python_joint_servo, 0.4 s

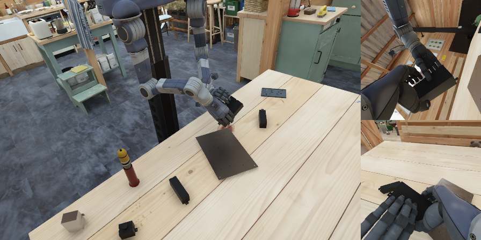R joints -15 10 4 93 21 -71 25, 472 -21 898, -18 57 -80, 97 -2 -23, 66, tips 15 7 125, 21 88 126, 4 89 125, -13 89 122, -28 87 109. L joints -58 -14 14 77 -150 -46 120, 452 16 917, 96 -2 -26, -20 59 -78, 59, tips 15 -10 124, 21 -84 125, 4 -84 125, -13 -84 122, -27 -86 109. Torso joints 676. Base. Camera 1007 -695 1562, -63 47 -62, 66 74 -12
right.servo_j([-0.258, 0.174, 0.075, 1.622, 0.373, -1.233, 0.439])
right.gripper.move(0.066)
right.move_thumb(0.015, 0.007, 0.125)
right.move_index(0.021, 0.088, 0.126)
right.move_middle(0.004, 0.089, 0.125)
right.move_ring(-0.013, 0.089, 0.122)
right.move_little(-0.028, 0.087, 0.109)
left.servo_j([-1.004, -0.250, 0.249, 1.344, -2.616, -0.798, 2.094])
left.gripper.move(0.059)
left.move_thumb(0.015, -0.010, 0.124)
left.move_index(0.021, -0.084, 0.125)
left.move_middle(0.004, -0.084, 0.125)
left.move_ring(-0.013, -0.084, 0.122)
left.move_little(-0.027, -0.086, 0.109)
torso.move(0.676)
base.move(0.000, 0.000, 0.000)

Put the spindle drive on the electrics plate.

right.servo_j([-0.246, 0.189, 0.077, 1.604, 0.389, -1.235, 0.388])
right.gripper.move(0.052)
right.move_thumb(0.015, 0.042, 0.118)
right.move_index(0.020, 0.069, 0.125)
right.move_middle(0.004, 0.078, 0.124)
right.move_ring(-0.013, 0.084, 0.122)
right.move_little(-0.028, 0.084, 0.110)
left.servo_j([-0.956, -0.351, 0.100, 1.467, -2.474, -0.853, 1.951])
